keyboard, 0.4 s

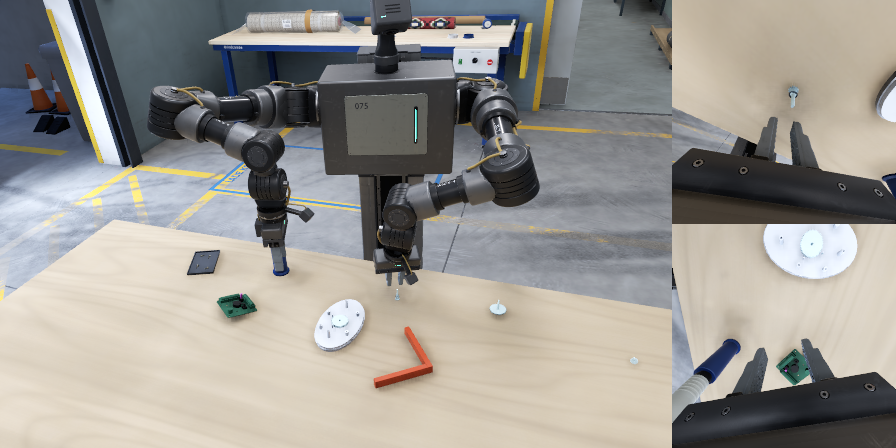R -191 714 1018, 0 100 0, -1 0 -100, 48. L 93 834 1061, -3 94 34, -100 0 -7, 20. Base. Camera 865, -4 52 85, 100 7 0

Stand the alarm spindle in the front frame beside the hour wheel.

L> d2 s31 k15 e4 l1
